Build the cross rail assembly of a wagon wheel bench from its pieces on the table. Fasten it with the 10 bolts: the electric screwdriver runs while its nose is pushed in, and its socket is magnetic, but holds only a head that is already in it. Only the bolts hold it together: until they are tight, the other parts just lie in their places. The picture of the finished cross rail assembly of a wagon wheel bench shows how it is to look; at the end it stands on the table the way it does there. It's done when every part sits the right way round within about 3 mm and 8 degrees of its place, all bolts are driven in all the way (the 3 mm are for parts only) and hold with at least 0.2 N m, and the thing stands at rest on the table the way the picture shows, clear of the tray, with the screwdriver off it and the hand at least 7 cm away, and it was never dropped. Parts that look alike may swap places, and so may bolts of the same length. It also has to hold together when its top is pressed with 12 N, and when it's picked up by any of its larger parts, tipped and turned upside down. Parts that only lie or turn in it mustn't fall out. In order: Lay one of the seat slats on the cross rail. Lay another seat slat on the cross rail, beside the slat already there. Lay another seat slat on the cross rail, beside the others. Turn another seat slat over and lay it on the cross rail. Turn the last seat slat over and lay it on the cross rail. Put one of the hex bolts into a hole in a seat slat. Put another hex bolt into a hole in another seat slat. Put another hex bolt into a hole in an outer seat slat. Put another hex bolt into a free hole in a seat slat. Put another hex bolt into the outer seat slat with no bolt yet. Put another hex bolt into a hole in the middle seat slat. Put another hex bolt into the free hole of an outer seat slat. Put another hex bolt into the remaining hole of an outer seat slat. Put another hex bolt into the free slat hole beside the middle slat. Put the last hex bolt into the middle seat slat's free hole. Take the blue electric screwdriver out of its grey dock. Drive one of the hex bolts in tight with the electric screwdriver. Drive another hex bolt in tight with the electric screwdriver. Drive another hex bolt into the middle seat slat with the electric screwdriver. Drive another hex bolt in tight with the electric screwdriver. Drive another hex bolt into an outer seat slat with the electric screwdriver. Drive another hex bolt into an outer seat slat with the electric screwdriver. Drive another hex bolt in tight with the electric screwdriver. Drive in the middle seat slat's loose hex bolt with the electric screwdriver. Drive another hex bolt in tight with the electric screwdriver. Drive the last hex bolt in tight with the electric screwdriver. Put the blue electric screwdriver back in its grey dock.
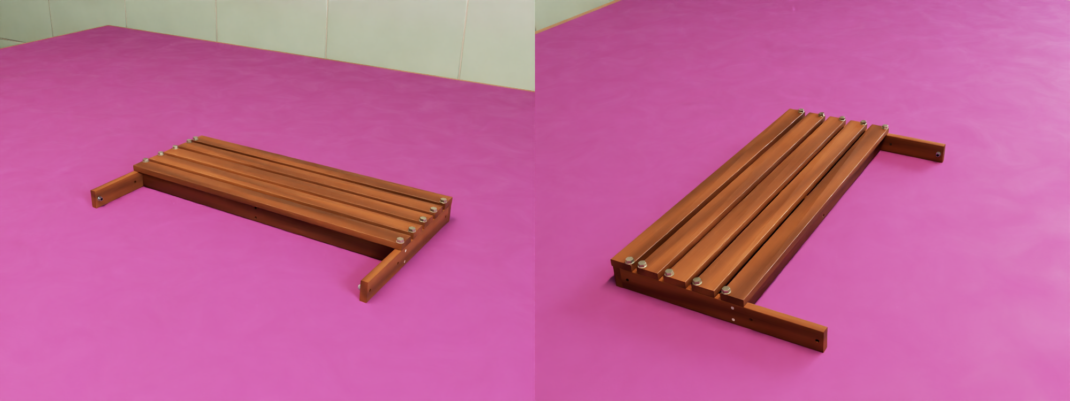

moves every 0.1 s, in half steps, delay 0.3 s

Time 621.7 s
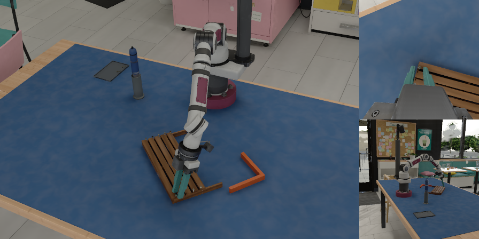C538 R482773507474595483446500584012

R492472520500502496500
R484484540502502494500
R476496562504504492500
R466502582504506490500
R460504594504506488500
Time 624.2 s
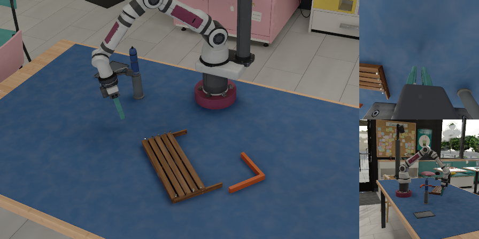C538 R425770614523597493471514595012

R456504604
R460504604
R464506606
R471506608
R479504610
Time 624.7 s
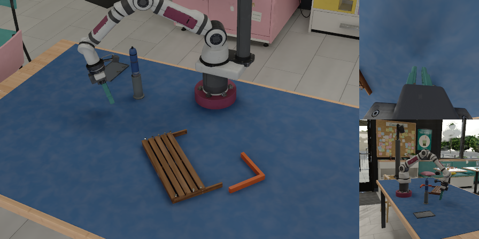C538 R415771638525597493472514595012

R485502610502500500500
R493504612
R499506612
R507504610
R513504610
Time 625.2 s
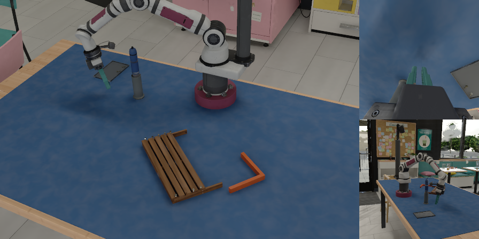C538 R409772667525597493472514595012

R517504610
R518506602
R516510584
R514516564
R508518538
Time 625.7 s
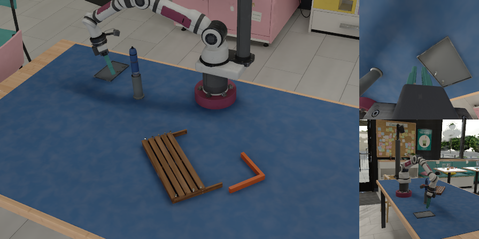C538 R412773697525597493472514595012

R504516516
R502510504
R500504502
hold
hold
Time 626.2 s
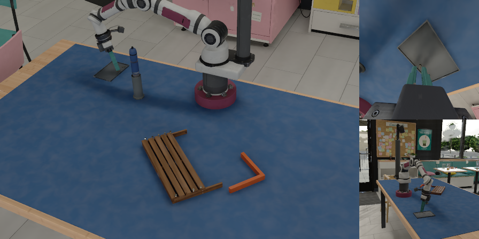C538 R414776704525597494472513595012

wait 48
R500504500500502500500
R500508500500504502500
R500508500
R500508500
R500510500
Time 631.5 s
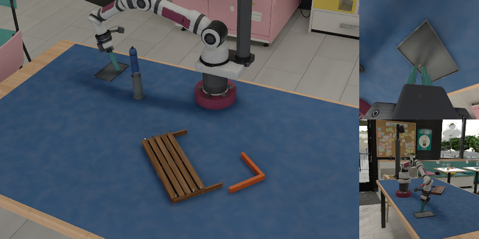C538 R414777704525597494473513595012

R500508500500500500488
R500506500
hold
hold
hold
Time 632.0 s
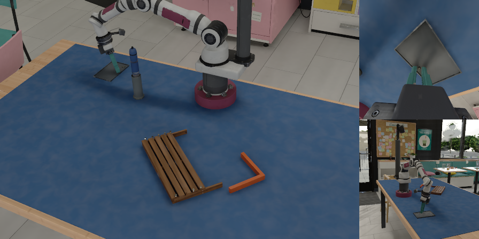C538 R414779704524597494473513596011

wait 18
R500500500
R500492500
R500478500
R500466496
R500458490
R502450478
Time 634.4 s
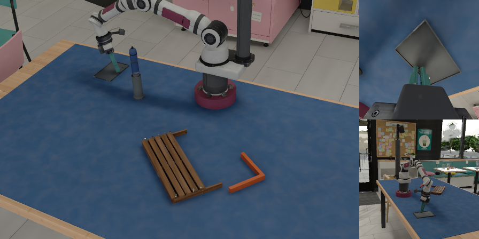C538 R414777704524597494473513596006

R504444462
R508440440
R510438422
R510442410
R512450404
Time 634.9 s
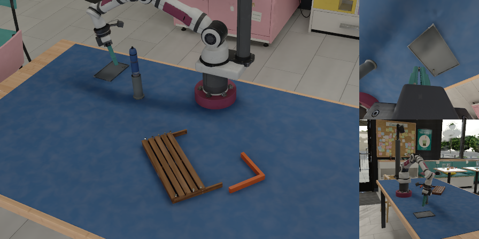C538 R415764696523597494473512596006

R516458402
R520464400
R524470398
R526474396498502498500
R530480396498510498500
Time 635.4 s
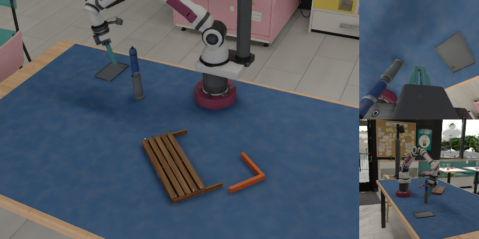C538 R419751671523597495473512596006

R536488398498520500500
R540496396498526500500
R544502398496530498500
R548508398496532498500
R552512400498534500500
